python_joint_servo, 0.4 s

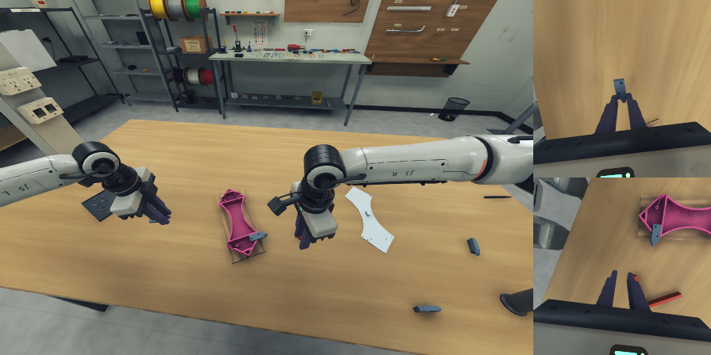R joints 92 32 -101 115 -93 80 -21, 383 -96 101, 1 0 -100, 97 25 1, 24. L joints 79 65 -90 103 -97 72 136, 473 322 74, 13 -9 -99, 98 13 11, 21. Torso joints 342. Base. Head 0 44. Camera 152 0 555, 72 0 -69, 0 -100 0
right.servo_j([1.611, 0.550, -1.771, 2.000, -1.629, 1.393, -0.371])
right.gripper.move(0.024)
left.servo_j([1.382, 1.135, -1.579, 1.796, -1.695, 1.258, 2.369])
left.gripper.move(0.021)
torso.move(0.342)
base.move(0.000, 0.000, 0.000)
head.move(-0.002, 0.766)

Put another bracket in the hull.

right.servo_j([1.616, 0.856, -1.805, 2.230, -1.675, 1.401, -0.372])
left.servo_j([1.407, 1.049, -1.588, 1.863, -1.732, 1.356, 2.000])
left.gripper.move(0.013)
